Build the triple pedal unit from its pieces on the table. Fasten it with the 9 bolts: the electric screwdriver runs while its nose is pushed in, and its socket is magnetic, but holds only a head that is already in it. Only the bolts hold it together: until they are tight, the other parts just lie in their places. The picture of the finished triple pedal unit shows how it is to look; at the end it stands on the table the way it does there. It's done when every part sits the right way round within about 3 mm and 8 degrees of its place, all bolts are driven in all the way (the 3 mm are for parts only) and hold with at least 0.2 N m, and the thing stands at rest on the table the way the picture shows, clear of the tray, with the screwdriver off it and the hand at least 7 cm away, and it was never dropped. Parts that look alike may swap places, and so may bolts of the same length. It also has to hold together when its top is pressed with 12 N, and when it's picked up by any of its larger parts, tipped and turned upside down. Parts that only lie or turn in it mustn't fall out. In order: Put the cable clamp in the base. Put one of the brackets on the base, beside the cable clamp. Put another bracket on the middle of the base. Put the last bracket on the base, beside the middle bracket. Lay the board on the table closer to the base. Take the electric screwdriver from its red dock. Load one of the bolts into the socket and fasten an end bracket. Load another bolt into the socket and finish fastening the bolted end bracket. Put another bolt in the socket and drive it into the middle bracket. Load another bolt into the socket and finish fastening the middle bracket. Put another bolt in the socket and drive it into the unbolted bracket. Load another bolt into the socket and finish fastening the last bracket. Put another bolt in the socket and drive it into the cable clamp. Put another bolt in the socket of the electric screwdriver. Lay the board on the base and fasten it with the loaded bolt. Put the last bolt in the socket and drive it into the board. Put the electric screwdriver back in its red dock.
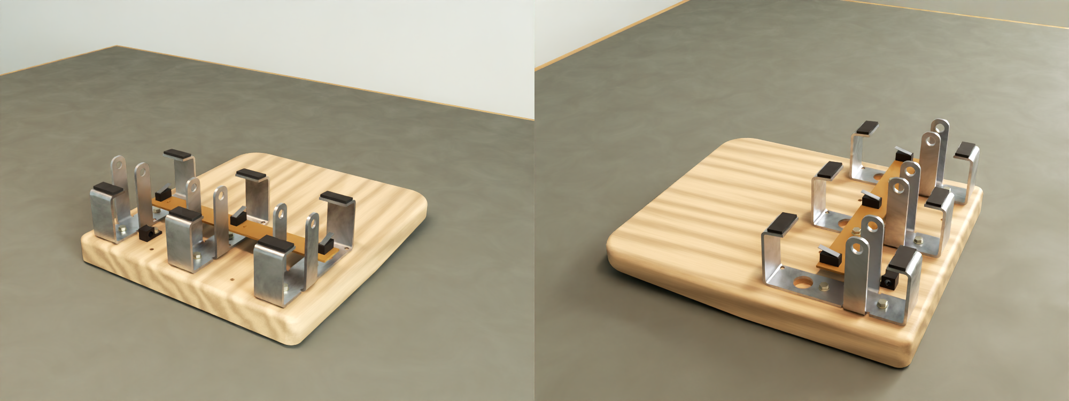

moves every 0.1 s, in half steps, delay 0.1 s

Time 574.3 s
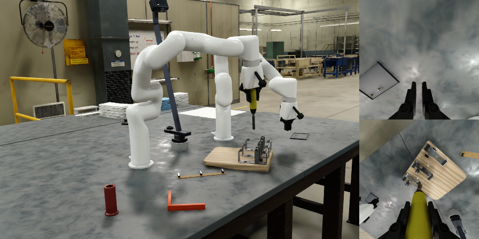C511 R581557639508598516406513467033e470502632 L653615727498600509413503451011e572496757

R484516461477454490500 L526512539506430510500
R484526465476456488500 L524514538506430510500
R485532467478456487500 L525514542504428509500
R488542470481462490500 L525514540501428508500
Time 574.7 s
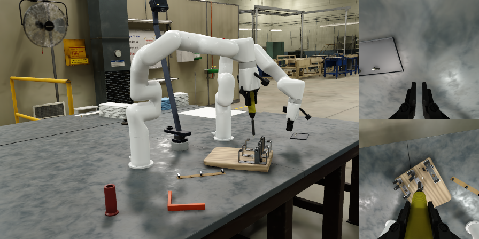C511 R578561631512599501424510435033e464499637 L658618736486598510448501414011e583499758

R493550471486470491500 L526512537500428506500
R497558482491480495500 L522512534500430506500
R502562488 L525510540500428504500e525510520
R505554496499498498500 L524508538499430503500
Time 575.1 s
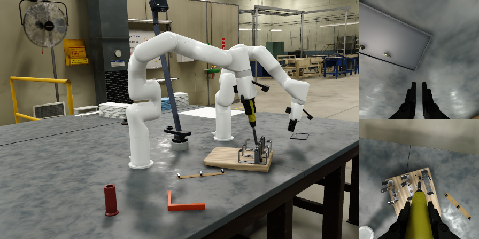C511 R576570626518598494441506420033e460498641 L663621743478597502492500400011e591501761

R506542498 L523510532499430503500
R503530497 L520512529498434501500
R501520497 L520508529498440501500
R504512500 L515508522498452501500
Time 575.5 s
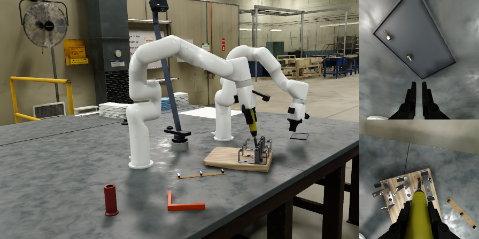C511 R577581625519598494443506418033e462499638 L668623751478597488548500412011e594503764

R506510500 L512506513498466501500
R504506499 L505502507500484500500
hold
R501498502
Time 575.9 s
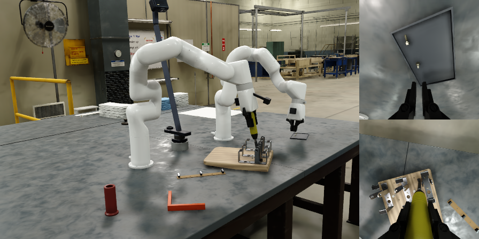C511 R578584625519598494443506418033e463499636 L671624755481597482569500428011e595503765

L499500498499500498500
hold
L500500500500500500500
hold
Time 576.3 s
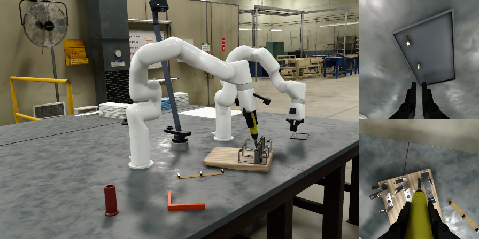C511 R578584625519598494443506418033e463499636 L671624755482597482570499428011e595503765

R500498500498500501500
hold
R500498500500500500500
hold
hold
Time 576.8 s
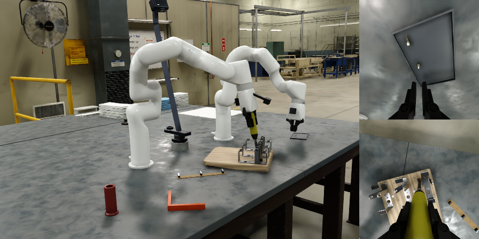C511 R578584625519598493443505418033e463499636 L671624755482597482570500428011e595503765

hold
hold
hold
hold
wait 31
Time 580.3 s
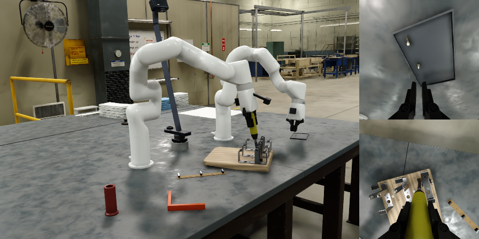C511 R578584625519598493443505418033e463499636 L671624755482597482570500428011e595503765

hold
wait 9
R501502502 L503506503
R503506503 L507512506500498500500
R501508504 L510520509500496500500
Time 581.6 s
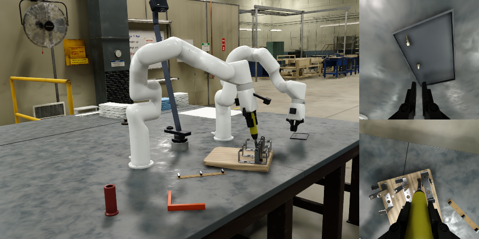C511 R578584625519598493443506418033e463499636 L671625755482597482569499428011e595503765

R500506500 L513524512500496500500
R500502500 L510524509
R500502500 L507518506
R500500500 L500514500
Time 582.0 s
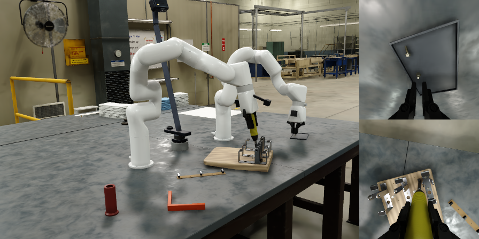C511 R578586625519598493443506418033e464500635 L673629757482597481571500430011e599506766

L500512500
R498500501 L500510500
R496500501 L500506500500498500489
R496500501 L500504500
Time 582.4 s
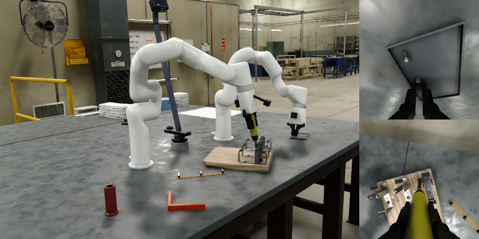C511 R578586625519598493443506418033e464500635 L673632757482597481571500430011e601507766

L498502501500500500500
hold
R500500500
hold
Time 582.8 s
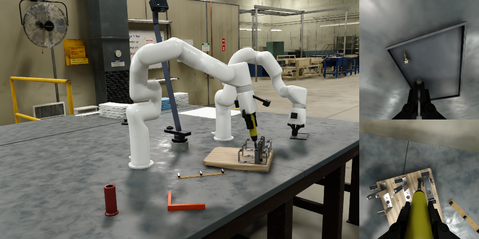C511 R578586625519598493443505418033e464499636 L673632757482597481571500430003e601507766

hold
R502498499
hold
hold
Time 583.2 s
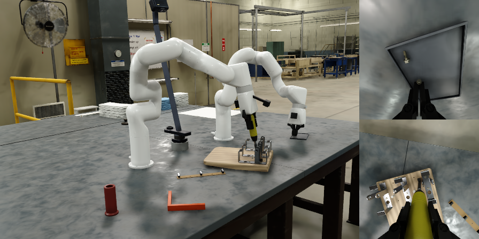C511 R578587625519598493443505418033e464500635 L673632757482597481571500430003e601507766

hold
hold
hold
hold
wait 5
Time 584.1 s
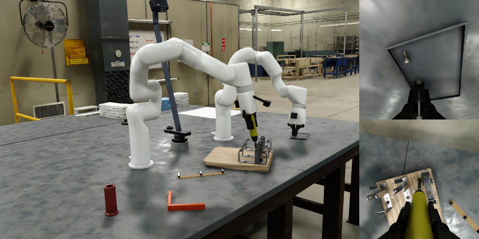C511 R578587625519598493443505418033e464500635 L673632757482597481571500430003e601507766

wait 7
R500500500
R502500499501500502500
R507500495501500504500
R510498494503500507500
R511498496503500507500e522514470
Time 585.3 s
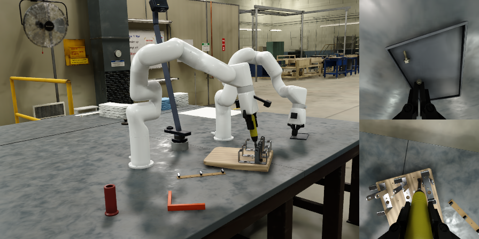C511 R579587625517598494443505418033e465500634 L673632757482597481571500430003e601507766

R512498497503500507500
R512498497503500507500
R509498496503500507500
R504500499
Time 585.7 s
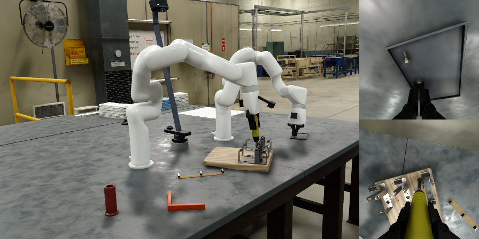C511 R581587624511599496442503418033e470503628 L673632757482597481571500430003e601507766

R501500502
R500500504
hold
R498500501
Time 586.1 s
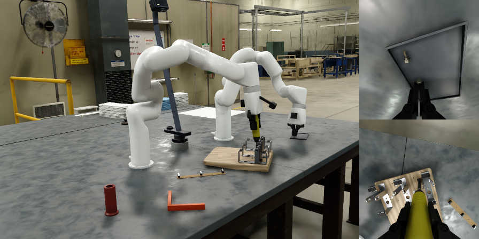C511 R582587624510599496442503418033e471504627 L673632757482597481571500430003e601507766

hold
R497500497
hold
R500500500
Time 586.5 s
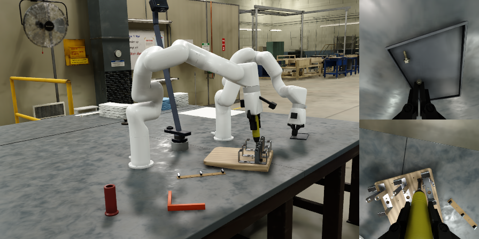C511 R582587624510599497442503418033e471504628 L673632757482597481571500430003e601507766

R501500502
R503500501
hold
hold
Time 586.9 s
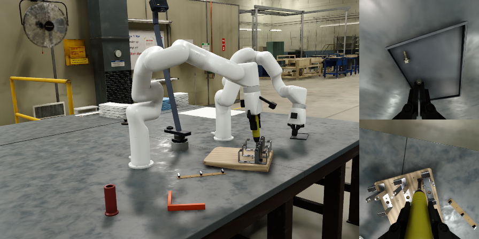C511 R582587624510599496442503418033e471504627 L673632757482597481571500430003e601507766

hold
hold
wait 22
R504500499501500502500 L500488500
R509500496502500506500 L499470498
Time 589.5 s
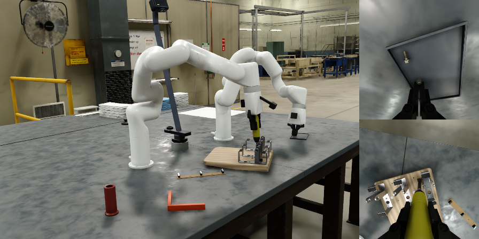C511 R582587624510599497442503418033e471504627 L673632757482597481571500430003e601507766

R511500496505500507500 L494456485502516495500
R510500494505500507500 L478458468503540492500
R509502496 L465468449504560490500
R504504500501500502500 L460480443507568486500
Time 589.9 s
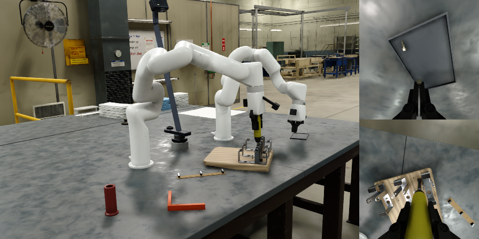C511 R584587623505600499442502419033e475507624 L671625754483597485562498421003e595503765

R500508500 L456488438507574486500
R500510500 L458488437507574484500
R500510500 L458488439502574484500
R500510500 L457490442500572485500
